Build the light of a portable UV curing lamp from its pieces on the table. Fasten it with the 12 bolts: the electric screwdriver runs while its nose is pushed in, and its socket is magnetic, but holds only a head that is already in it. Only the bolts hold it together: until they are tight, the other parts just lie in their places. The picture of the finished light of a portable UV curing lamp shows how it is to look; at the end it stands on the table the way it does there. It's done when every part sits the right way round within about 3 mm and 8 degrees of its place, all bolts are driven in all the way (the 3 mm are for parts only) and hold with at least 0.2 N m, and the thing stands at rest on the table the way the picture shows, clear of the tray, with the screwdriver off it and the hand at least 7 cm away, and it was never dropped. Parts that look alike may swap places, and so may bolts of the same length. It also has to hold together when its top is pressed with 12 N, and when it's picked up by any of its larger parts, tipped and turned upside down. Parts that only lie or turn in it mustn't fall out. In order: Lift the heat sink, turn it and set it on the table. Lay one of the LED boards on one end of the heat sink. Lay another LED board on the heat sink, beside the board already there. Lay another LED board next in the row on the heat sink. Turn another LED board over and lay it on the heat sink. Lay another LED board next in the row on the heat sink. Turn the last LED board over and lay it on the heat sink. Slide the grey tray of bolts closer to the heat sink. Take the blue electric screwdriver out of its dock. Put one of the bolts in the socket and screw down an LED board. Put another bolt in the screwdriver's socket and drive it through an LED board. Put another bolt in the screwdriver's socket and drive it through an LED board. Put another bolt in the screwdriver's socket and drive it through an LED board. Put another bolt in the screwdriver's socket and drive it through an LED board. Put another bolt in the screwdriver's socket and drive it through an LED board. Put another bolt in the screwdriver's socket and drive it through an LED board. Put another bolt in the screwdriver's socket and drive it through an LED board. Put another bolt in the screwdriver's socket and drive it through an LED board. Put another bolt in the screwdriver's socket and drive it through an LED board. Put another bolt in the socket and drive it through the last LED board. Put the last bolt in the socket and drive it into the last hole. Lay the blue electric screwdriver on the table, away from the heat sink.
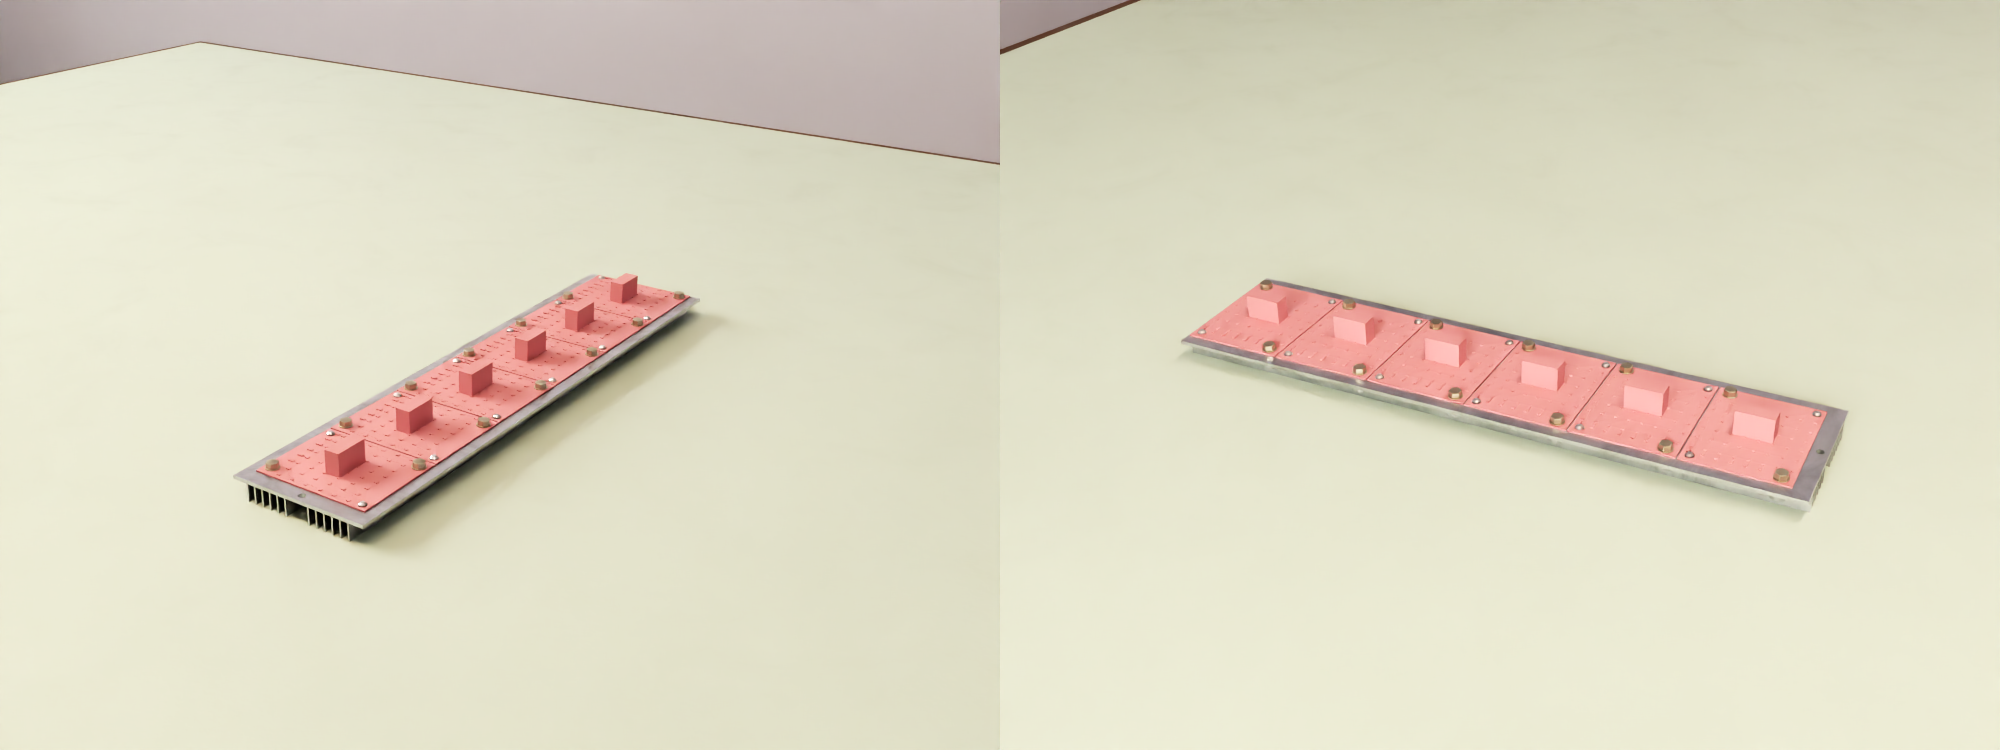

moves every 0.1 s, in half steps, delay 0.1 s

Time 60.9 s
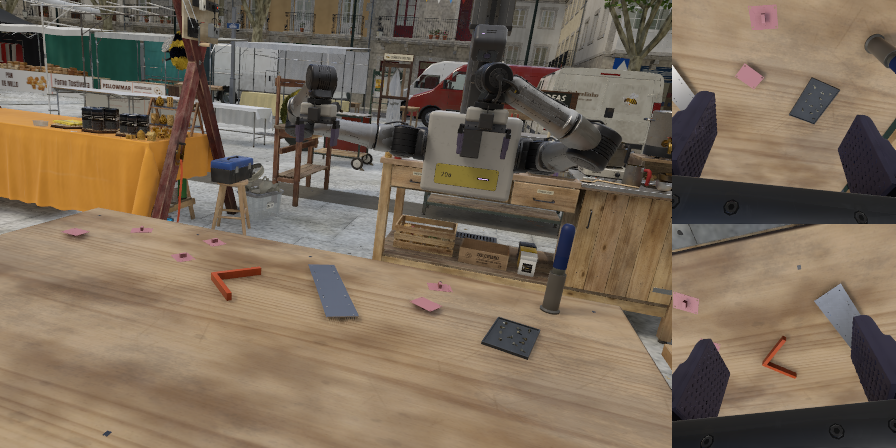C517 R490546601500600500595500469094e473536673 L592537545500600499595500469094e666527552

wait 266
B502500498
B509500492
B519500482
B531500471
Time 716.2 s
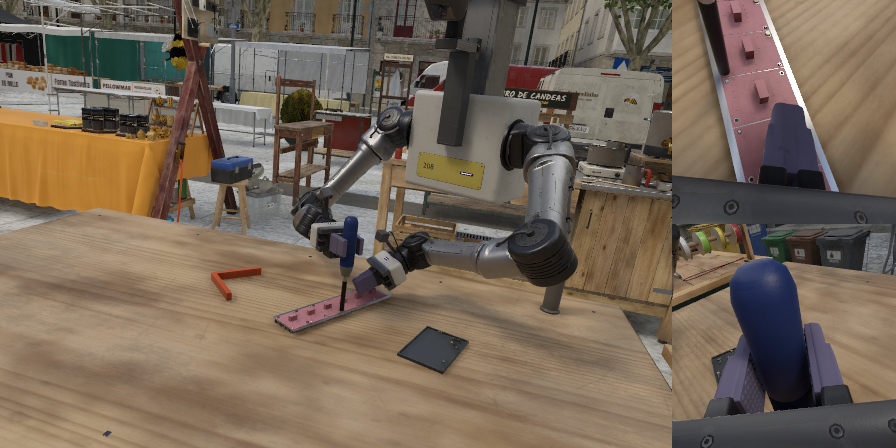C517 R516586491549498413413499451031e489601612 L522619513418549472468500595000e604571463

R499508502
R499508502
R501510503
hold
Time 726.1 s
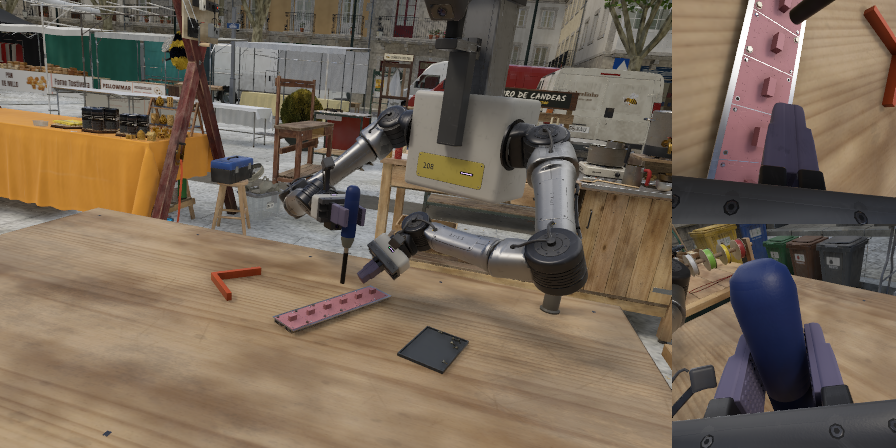C517 R515570491549499413413498451031e480590610 L525612510427563474435447555000e613576462

L529502450573426507500
L529504450571424507500
L530504450569420507500
L530504450565418505500e540520510
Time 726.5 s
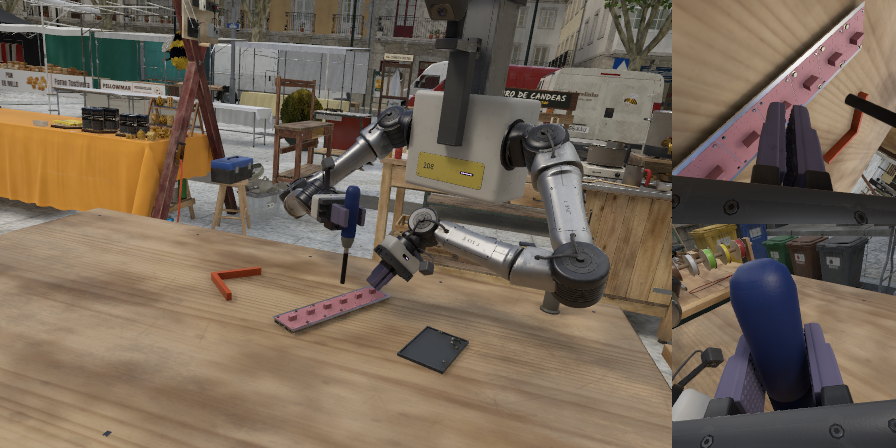C517 R515570491549499413413498451031e480590610 L531612500437574475428433482004e625582464

L529504452561414505500
L529502452559412504500
L532502451555410504500
L535502451551408502500
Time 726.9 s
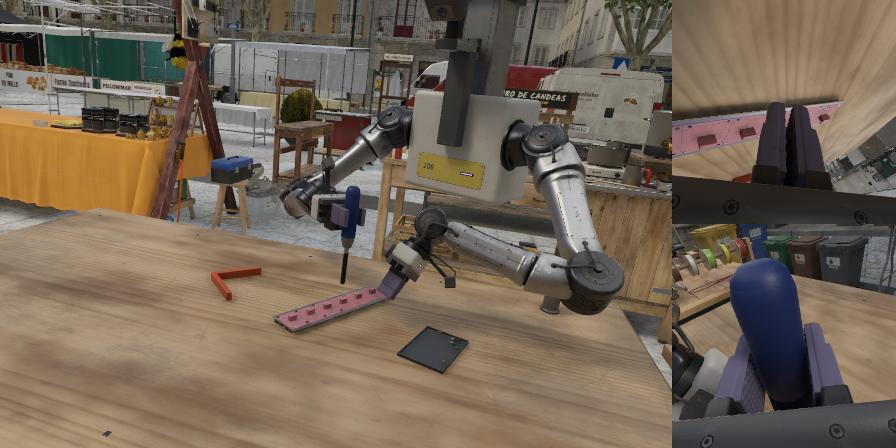C517 R515570491549499413413498451031e480590610 L537612490450583477462455419004e633587467

L534504452546406502500
L533502454544404503500
L532502451538402500500
L532500451535400498500e501518516
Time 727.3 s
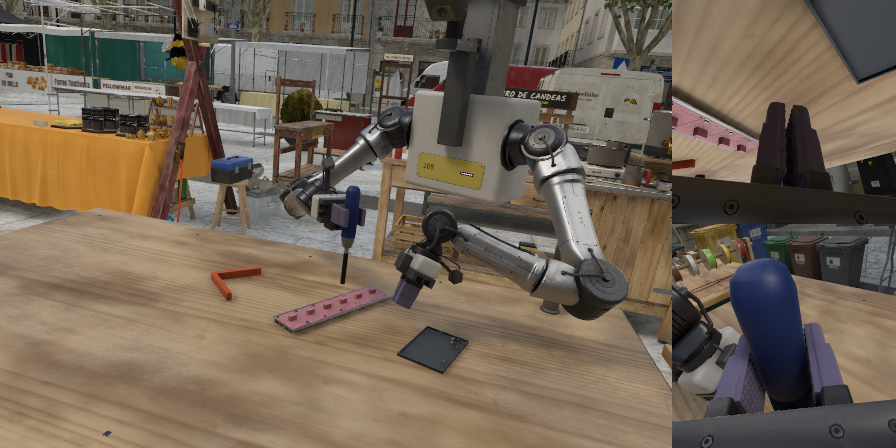C517 R515570491549499413413498451031e480590610 L544612480464590478526487404004e637592471

L532500451530398498500
L532500451528398499500e495514513
L532500451524396497500e500486487
L531498453518396496500e506452458
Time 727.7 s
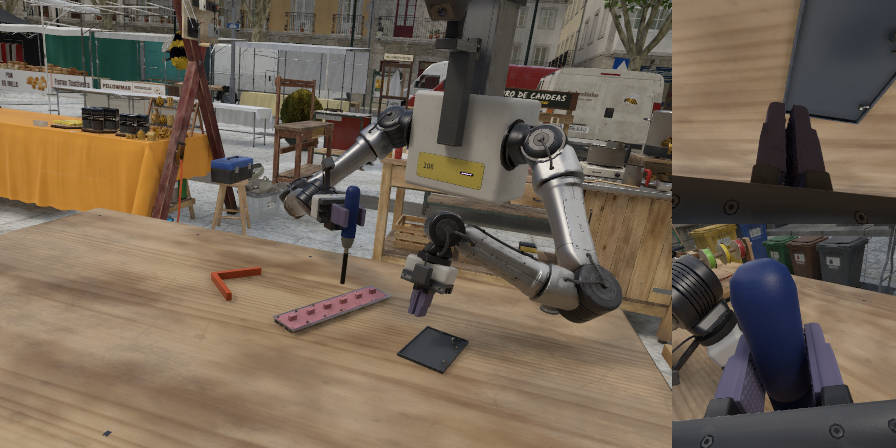C517 R515570491549499413413498451031e480590610 L551612470481596480584506446004e637596475

L531496449514396494500e511432445
L531498449510396494500e510428446
L531498449506394492500e509428453
L531502453504394493500e506438463
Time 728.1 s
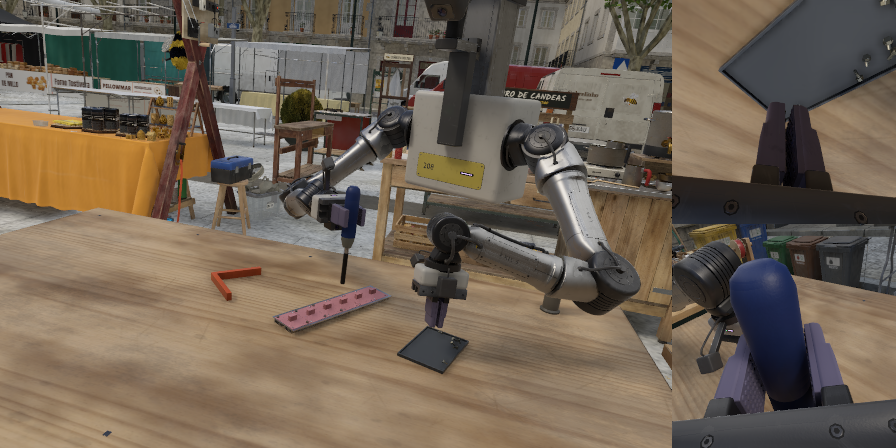C517 R515570491549499413413498451031e480590610 L557612459498599483598505518004e638584465

L530508455499402493500e504464479
L528518463497416494500
L522534475498450495500
L515544488499482497500
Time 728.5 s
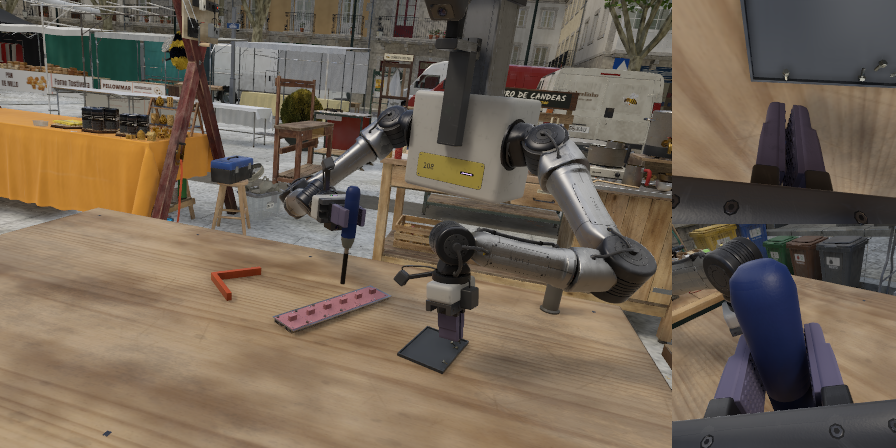C517 R515570491549499413413498451031e480590610 L564613450514598488564500577004e639576460

L508540493
L505526496
hold
L501502498
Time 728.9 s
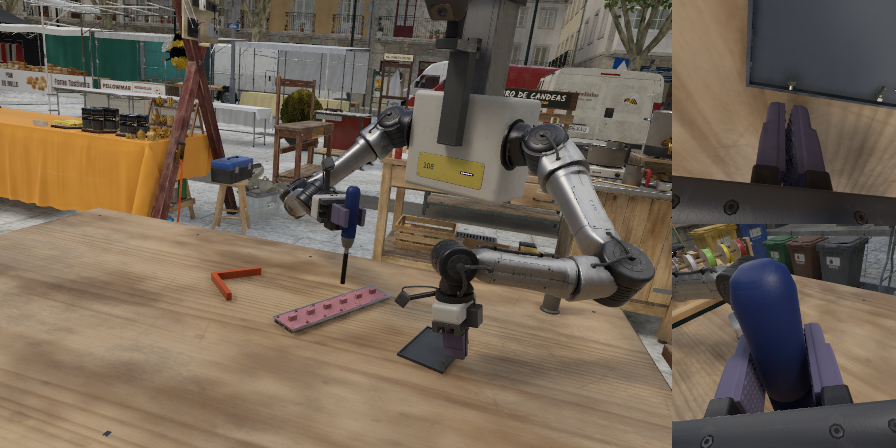C517 R515570491549499413413498451031e480590610 L567621448516598489557499582004e641579462

L500500500
hold
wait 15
L500502500
L502506501
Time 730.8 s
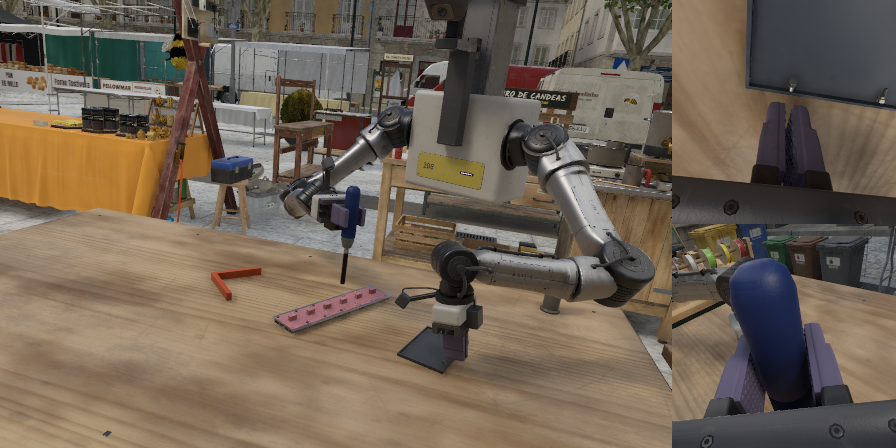C517 R515570491549499413413498451031e480590610 L567621448516598489558500582004e641579462

L503512499
L503518499
L499518502
L493514505
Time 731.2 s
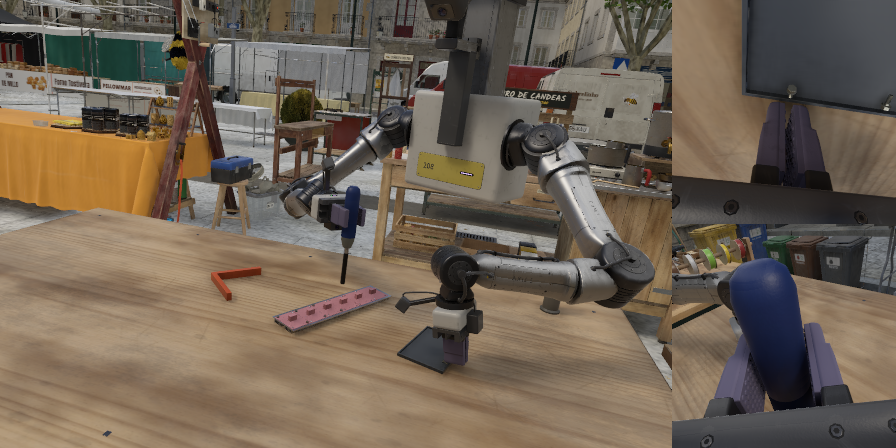C517 R515570491549499413413498451031e480590610 L567624448516598489558500582004e641579463

L489506508
L486502509
L486498510501500503500
L486498510e490498497
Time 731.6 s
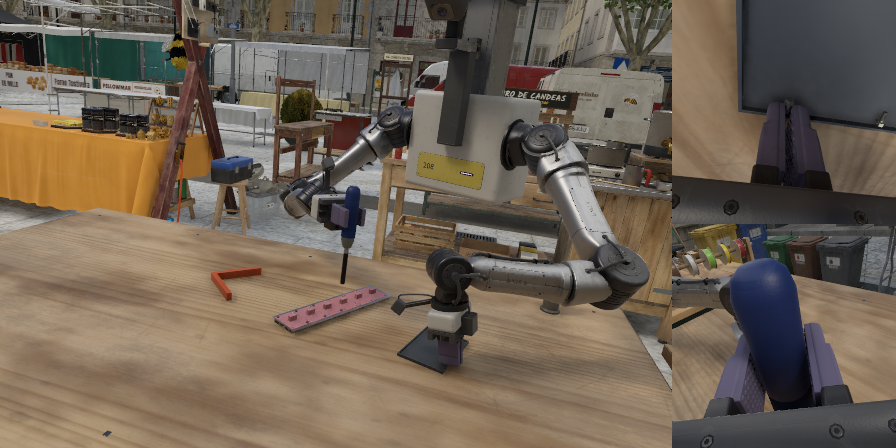C517 R515570491549499413413498451031e480590610 L565626449516598489558500582004e640581463

L486500509
L485500508
L484500510
L486498510500500500506
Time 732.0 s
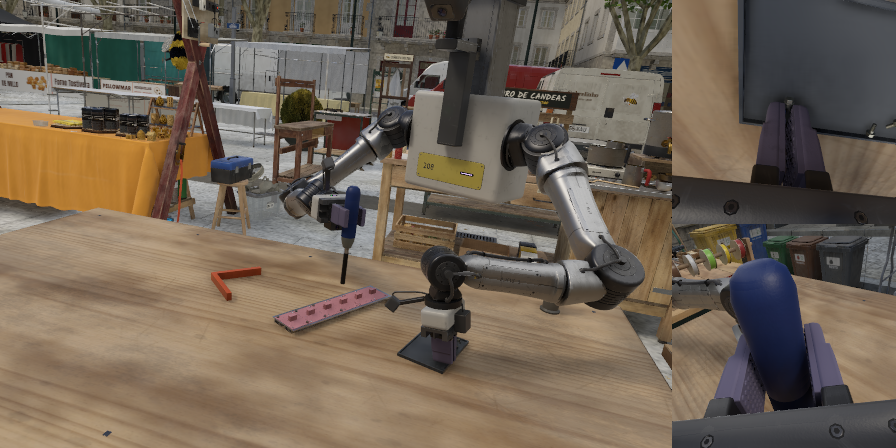C517 R515570491549499413413498451031e480590610 L562626451515598489557500582004e637581463

L493492505497500494500
L498484499490500488500
L500482496490498486500
L500486500490500486500
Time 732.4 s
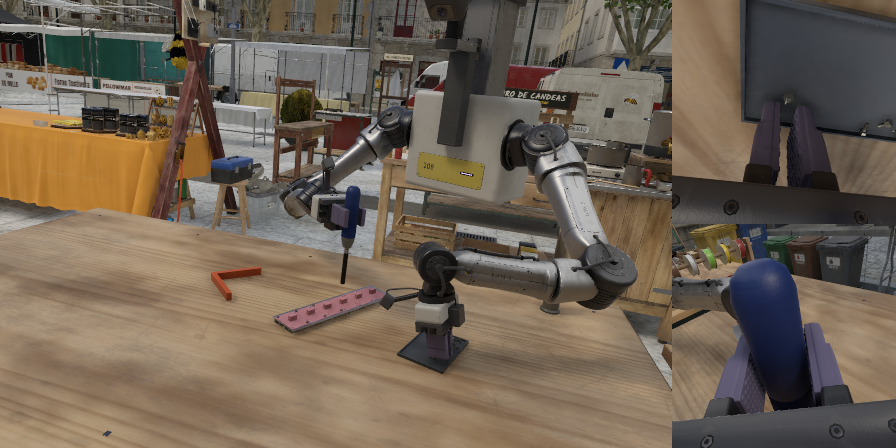C517 R515570491549499413413498451031e480590610 L561623452520597485557500582010e634581463

L500490500492500489500
hold
hold
hold
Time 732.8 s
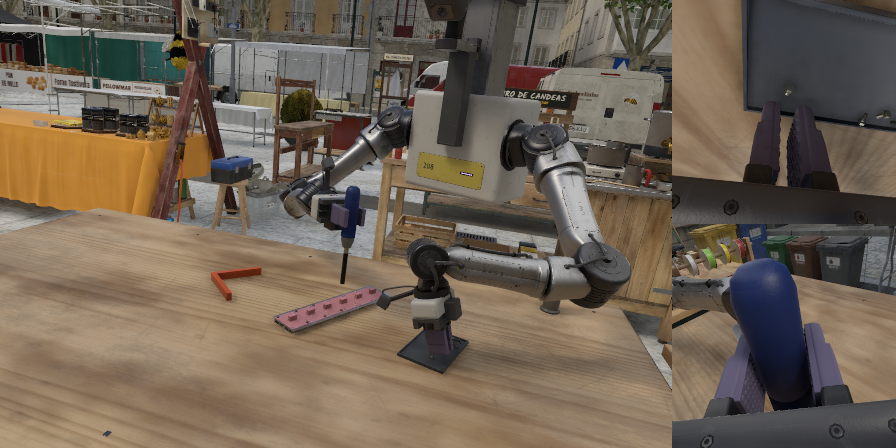C517 R515570491549499413413498451031e480590610 L561622452527595482557500582010e631580463

hold
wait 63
L501504498
L502512496
L505516496
